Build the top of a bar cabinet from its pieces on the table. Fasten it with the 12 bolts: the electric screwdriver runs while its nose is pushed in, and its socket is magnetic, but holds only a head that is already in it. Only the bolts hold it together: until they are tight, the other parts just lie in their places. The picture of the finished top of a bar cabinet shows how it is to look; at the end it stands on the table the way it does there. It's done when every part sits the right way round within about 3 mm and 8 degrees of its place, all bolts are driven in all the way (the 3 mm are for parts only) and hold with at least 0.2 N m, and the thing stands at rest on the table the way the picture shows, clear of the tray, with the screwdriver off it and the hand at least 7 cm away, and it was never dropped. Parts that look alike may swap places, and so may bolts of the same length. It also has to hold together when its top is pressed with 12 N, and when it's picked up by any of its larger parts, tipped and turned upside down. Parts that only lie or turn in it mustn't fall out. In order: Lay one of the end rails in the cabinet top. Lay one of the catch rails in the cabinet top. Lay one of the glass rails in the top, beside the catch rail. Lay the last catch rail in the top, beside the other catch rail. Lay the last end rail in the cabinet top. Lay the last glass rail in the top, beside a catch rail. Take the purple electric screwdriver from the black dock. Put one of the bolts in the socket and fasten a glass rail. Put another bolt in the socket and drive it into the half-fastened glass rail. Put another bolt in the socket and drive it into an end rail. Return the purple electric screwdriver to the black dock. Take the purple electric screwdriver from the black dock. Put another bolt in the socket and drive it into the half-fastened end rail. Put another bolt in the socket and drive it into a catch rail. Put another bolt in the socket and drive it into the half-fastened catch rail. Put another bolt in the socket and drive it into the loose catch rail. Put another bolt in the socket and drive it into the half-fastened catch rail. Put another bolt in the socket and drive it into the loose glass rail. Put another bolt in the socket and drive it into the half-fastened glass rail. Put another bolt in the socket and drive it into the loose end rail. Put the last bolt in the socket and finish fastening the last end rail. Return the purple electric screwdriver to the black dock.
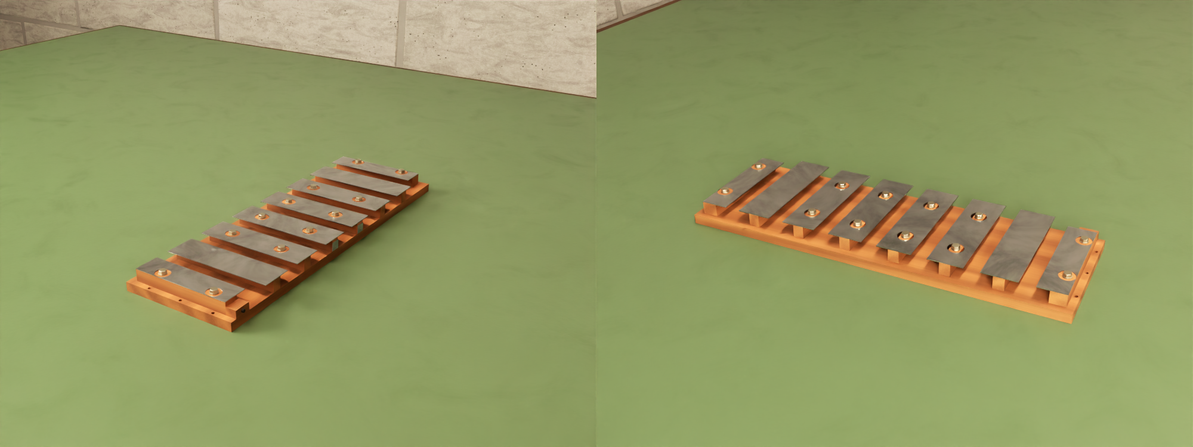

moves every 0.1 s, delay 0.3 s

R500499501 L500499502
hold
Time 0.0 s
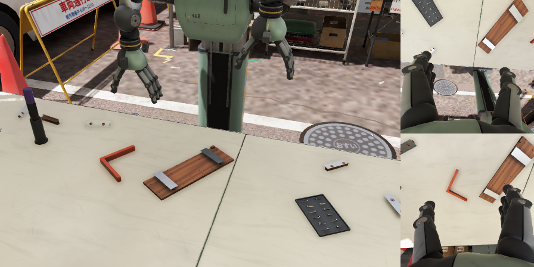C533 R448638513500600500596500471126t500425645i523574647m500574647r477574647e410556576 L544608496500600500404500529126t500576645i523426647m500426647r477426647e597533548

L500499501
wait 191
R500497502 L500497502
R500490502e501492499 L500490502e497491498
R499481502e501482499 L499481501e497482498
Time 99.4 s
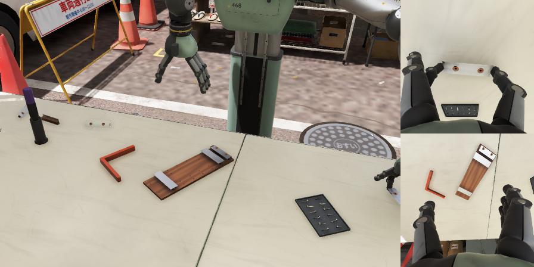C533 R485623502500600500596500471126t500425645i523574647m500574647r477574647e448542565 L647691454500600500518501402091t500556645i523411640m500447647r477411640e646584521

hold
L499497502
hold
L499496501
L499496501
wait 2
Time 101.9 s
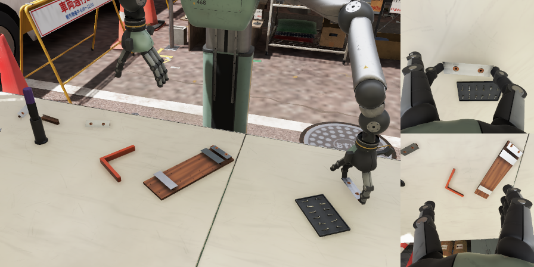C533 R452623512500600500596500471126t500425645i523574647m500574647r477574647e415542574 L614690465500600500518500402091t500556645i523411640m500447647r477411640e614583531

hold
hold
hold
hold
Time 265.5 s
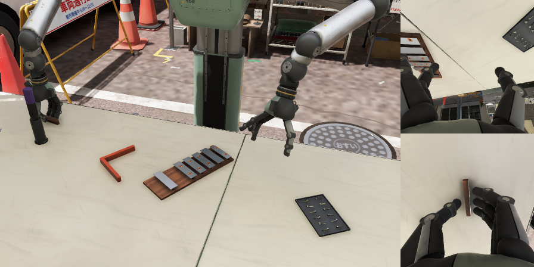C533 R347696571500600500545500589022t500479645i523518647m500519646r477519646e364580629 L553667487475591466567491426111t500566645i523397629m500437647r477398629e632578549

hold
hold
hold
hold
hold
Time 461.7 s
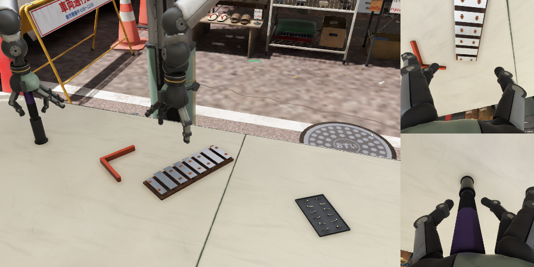C533 R350669536500600501594500533054t500464645i523602629m500535647r477603629e329556595 L479653485494600493566499425111t500565645i523404635m500437647r477397629e529543536

R500499501
hold
R500500501
hold
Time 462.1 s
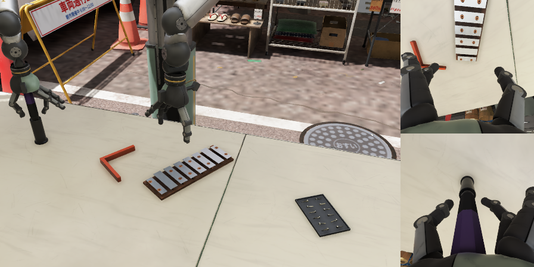C533 R350670536500600500595500533054t500464645i523602629m500535647r477603629e330557595 L479653485494600493566499425111t500565645i523404635m500437647r477397629e529543536

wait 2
Rt500501500
Rt500504500m500496500
Rt500505500m500495500
Rt500505500m500495500
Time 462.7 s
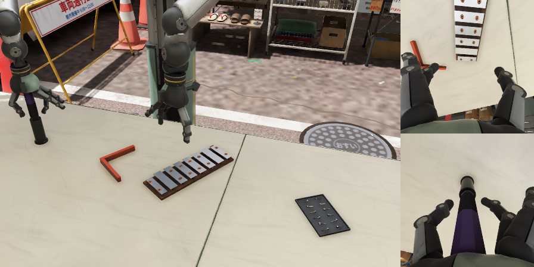C533 R350670536500600500594500533053t500464645i523602629m500535647r477603629e330557595 L479653485494600493566499425111t500565645i523404635m500437647r477397629e529543536

Rt500505500m500495500
Rt500505500m500495500
Rt500502500m500498500
Rt500509498i500498502m500488497r500497502
Rt500517495i500496504m500476492r500494505
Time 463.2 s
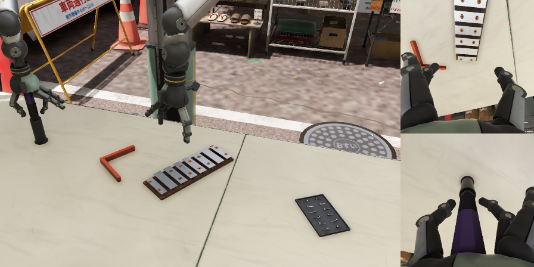C533 R350670536500600501594500533044t500468645i523602629m500530647r477603629e330557595 L479653485494600493566499425111t500565645i523404635m500437647r477397629e529543536

Rt500521493i500494505m500472489r500494505
Rt500497501i500502498m500504502r500503498
Rt500505499i500501499m500489497r500502499
Rt500515495i500497502m500475490r500496503
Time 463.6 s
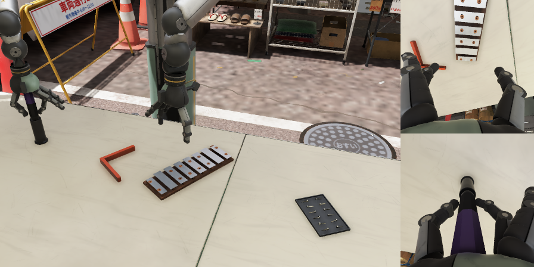C533 R350670536500600501594499533026t500477644i523601631m500520645r477600631e330557595 L479653485494600493566499425111t500565645i523404635m500437647r477397629e529543536

Rt500523490i500494505m500464481
Ri500494505r500494505
Rt500523490i500493505m500464481r500493505
Ri500493504
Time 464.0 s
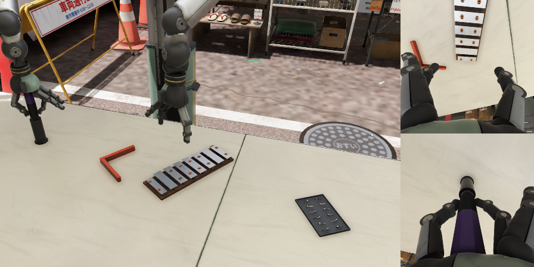C533 R350670536500600501594499533023t500479644i523598633m500519645r477598634e330557595 L479653485494600493566499425111t500565645i523404635m500437647r477397629e529543536

Ri500493504r500494504
Ri500493504r500494504
Ri500493504r500495503
Ri500493504
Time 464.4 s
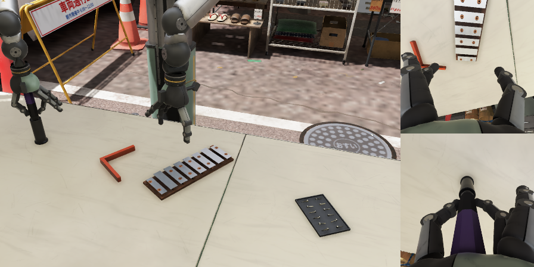C533 R350670536500600501594500533022t500480643i523589639m500519645r477590639e330557595 L479653485494600493566499425111t500565645i523404635m500437647r477397629e529543536

Ri500493503
Rr500498501
Rr500498501
Rr500498501
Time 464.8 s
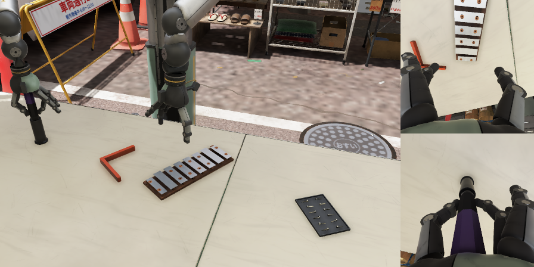C533 R350670536500600501594500533022t500480643i523582643m500519645r477585642e330557595 L479653485494600493566499425111t500565645i523404635m500437647r477397629e529543536

Rr500498501
hold
Rr500498501
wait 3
Rr500499500
R500499502
R499496502r500499500
R499492501r500498501
R500484501m500464480
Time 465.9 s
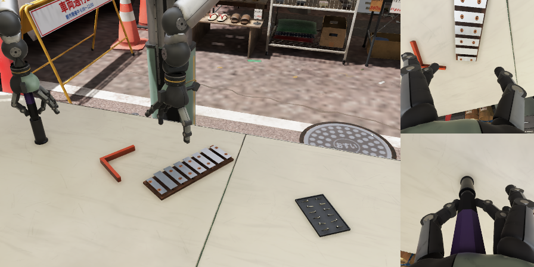C533 R350670536500600501594500533022t500480643i523577645m500519645r477580644e330557595 L479653485494600493566499425111t500565645i523404635m500437647r477397629e529543536

R501475501
R502467501
R503463501
R502459501
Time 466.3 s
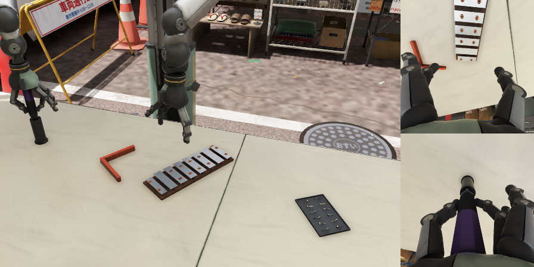C533 R350664536500600500595500533022t500480644i523577645m500519645r477578645e328554597 L479653485494600493566499425111t500565645i523404635m500437647r477397629e530543536

R504459500
R512464497500500500500e504481495
R521471494e511479487
R529479490500499500500e518482480 Le497503499
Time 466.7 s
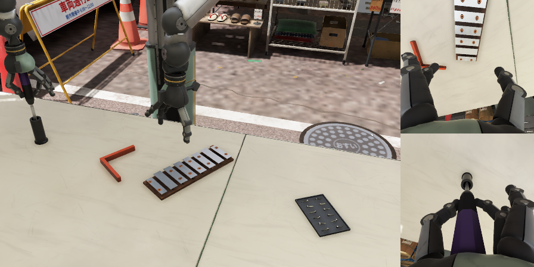C533 R351647536500600500594500533022t500480644i523577645m500519645r477578645e325545599 L479653485494600493566499425111t500565645i523404635m500437647r477397629e530543536

R535485487500497500500
R538483486501495500500e525490477
R538476485500493500500e528479477 Le497500499
R535472488500490500500
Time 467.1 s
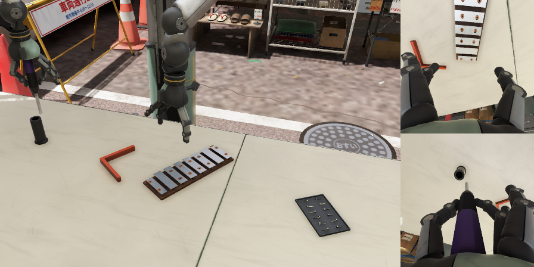C533 R362638532500600500594500535022t500480644i523577645m500519645r477578645e331538593 L479654485494600494566499424111t500565645i523404635m500437647r477397629e529543536

R533467489499487500500
R532467491500487500500e527473485
R532466491500487500500e530469486
R529471492500488500500
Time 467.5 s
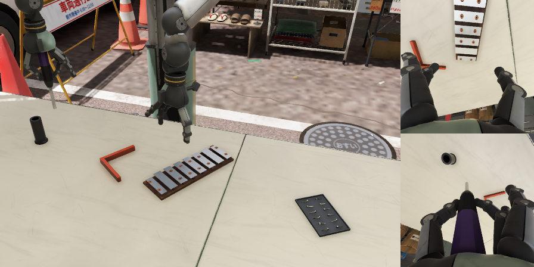C533 R378627526500600500588500548022t500480644i523577645m500519645r477578645e341530585 L479653485494600493566499425111t500565645i523404635m500437647r477397629e530543536

R525478494500490500500m500464480
R516484495500494500500
R510488497500496499500
Rt500522491
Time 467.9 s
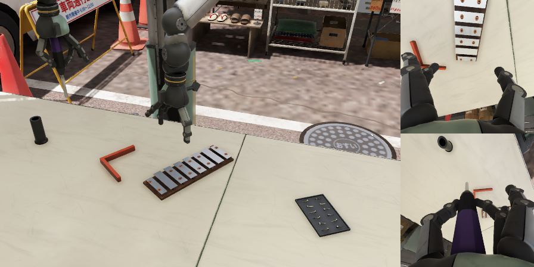C533 R391615522500600500578500563022t500480644i523577645m500519645r477578645e352519581 L479653485494600493566499425111t500565645i523404635m500437647r477397629e529543536

hold
hold
hold
hold
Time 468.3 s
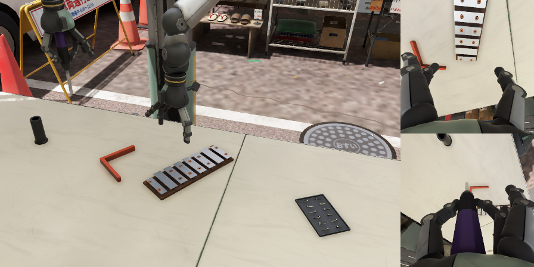C533 R394612521500600500575500566022t500479644i523577645m500519645r477578645e354518580 L479653485494600493566499425111t500565645i523404635m500437647r477397629e529543536

hold
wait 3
B500504500
B500511500
B500519500
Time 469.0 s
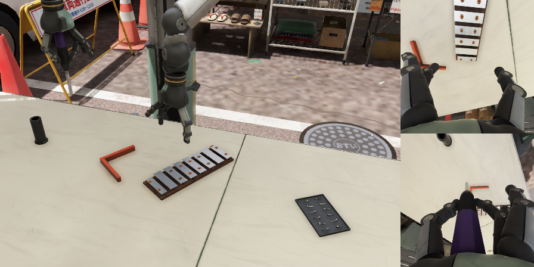C533 R394612521501600500576499566022t500479644i523577645m500519645r477578645e354518580 L479653485494600493566499425111t500565645i523404635m500437647r477397629e529543536

B500526500
B500532500
R504498501500500501500 B500539501
B500545501
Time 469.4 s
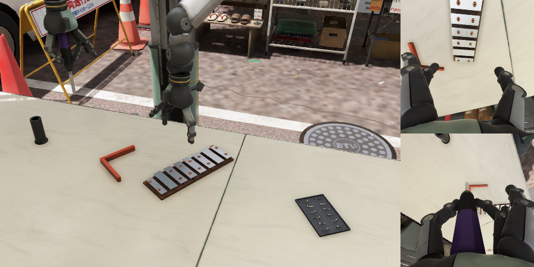C533 R400612519501600500576499566022t500479644i523577645m500519645r477578645e361518578 L485653483494600493566499424111t500565645i523404635m500437647r477397629e536543534

B500550500
B500553500
B500557501
B500560501
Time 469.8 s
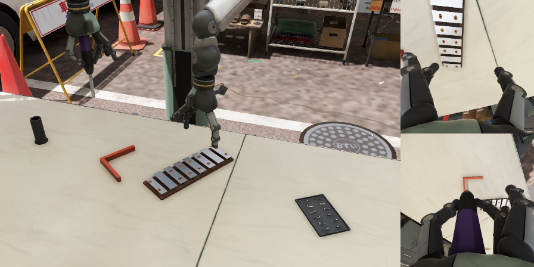C533 R420612513500600500575500566022t500479644i523577645m500519645r477578645e380518572 L504653477494600493566499425111t500565645i523404635m500437647r477397629e555543528

B500563500
B500566500
R501498501 B500565501
B500565501
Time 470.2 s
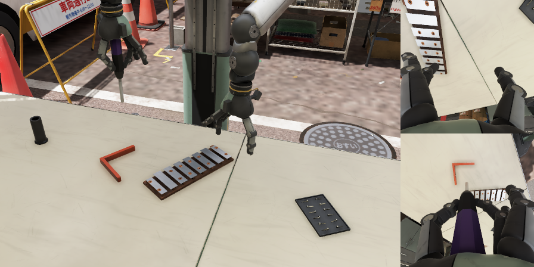C533 R445612506500600500575500566022t500479644i523577645m500519645r477578645e406518565 L530653470494600493566499425111t500565645i523404635m500437647r477397629e581543521

B500564501
B500564501
B500560500
B500557500
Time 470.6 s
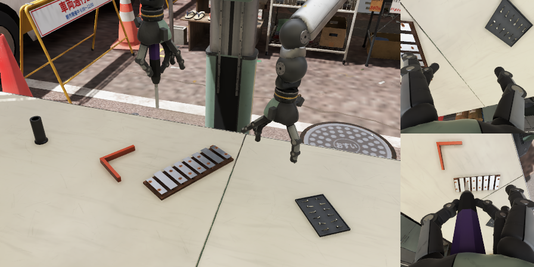C533 R474612497500600500575500566022t500479644i523577645m500519645r477578645e433518556 L559653462494600493566499425111t500565645i523404635m500437647r477397629e609543513

B500552501
B500547501
B500543500
B500537500
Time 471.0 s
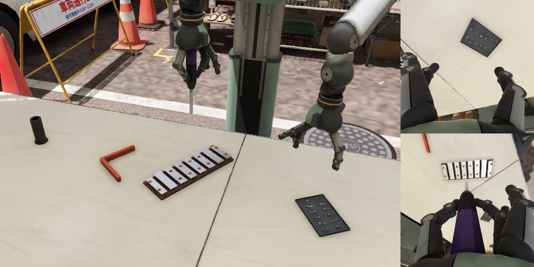C533 R496612491500600500575500566022t500479644i523577645m500519645r477578645e452518551 L581653455493600493566499425111t500565645i523404635m500437647r477397629e628543507

B500531500
B500524500
B500517500
B500510500
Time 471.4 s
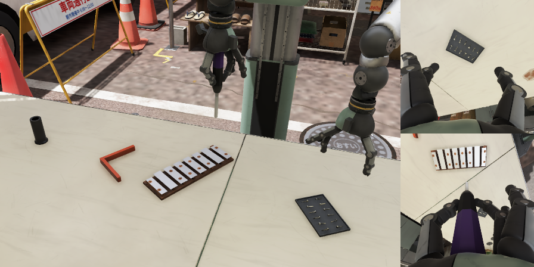C533 R513612485500600500575500566022t500479644i523577645m500519645r477578645e471518545 L598653450494600493566499425111t500565645i523404635m500437647r477397629e646543502

hold
Rm500464480
hold
hold
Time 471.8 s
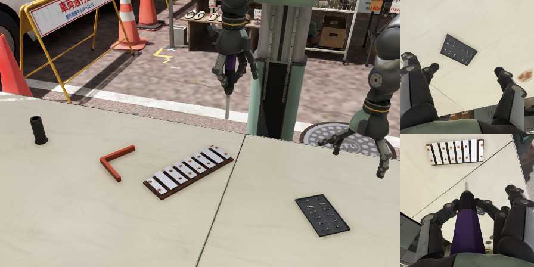C533 R519612484500600500575500566022t500479644i523577645m500519645r477578645e478518543 L604653448494600493566499425111t500565645i523404635m500437647r477397629e654543500

hold
hold
hold
hold
